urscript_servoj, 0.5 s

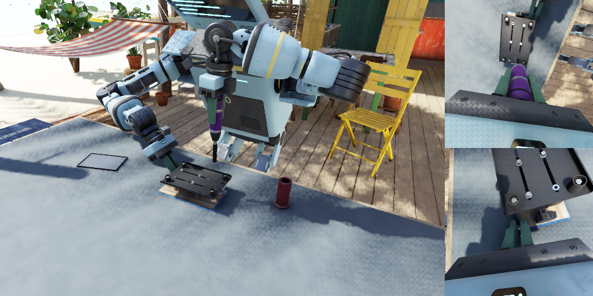R joints 88 43 -73 118 80 -57 156, 431 -41 23, 1 64 -77, 100 0 1, 9. L joints 137 33 -80 106 109 -101 -14, 456 117 266, 0 -5 -100, -100 1 0, 33. Torso joints 337. Base. Camera 1107 476 566, -78 -40 -47, -47 88 4
servoj([1.5365, 0.7420, -1.2752, 2.0511, 1.3976, -0.9998, 2.7293]) # right
rq_move(235) # right
servoj([2.3961, 0.5754, -1.3951, 1.8515, 1.9004, -1.7640, -0.2425]) # left
rq_move(179) # left
set_torso([0.337])
set_base([0.000, 0.000, 0.0000])

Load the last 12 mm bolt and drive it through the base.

servoj([1.5105, 0.8577, -1.2474, 2.1312, 1.4403, -0.9931, 2.6876]) # right
rq_move(238) # right
servoj([2.3976, 0.5751, -1.3938, 1.8507, 1.9021, -1.7653, -0.2422]) # left
rq_move(254) # left
set_base([0.000, 0.000, -0.0004])
